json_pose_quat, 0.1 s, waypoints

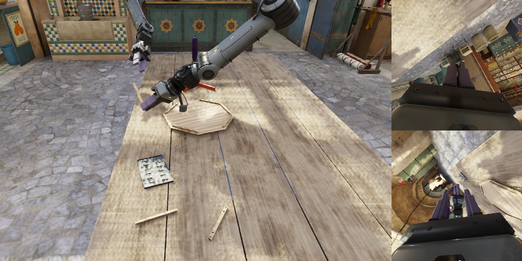R 321 -176 191, 73 59 -35, -54 17 -82, 36. L 520 74 136, 47 -65 -59, 83 11 54, 9. Base. Camera 1108 771 595, -67 -51 -54, -61 79 1
{"right": {"position": [0.321, -0.176, 0.191], "rotation": [0.558, -0.633, 0.525, -0.113], "gripper": 0.036}, "left": {"position": [0.520, 0.074, 0.136], "rotation": [0.449, 0.665, 0.595, -0.045], "gripper": 0.009}, "base": [0.000, 0.000, 0.000]}

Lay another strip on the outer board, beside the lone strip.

{"right": {"position": [0.331, -0.172, 0.193], "rotation": [0.543, -0.611, 0.573, -0.059]}, "left": {"position": [0.519, 0.057, 0.142], "rotation": [0.480, 0.696, 0.533, -0.022], "gripper": 0.000}}
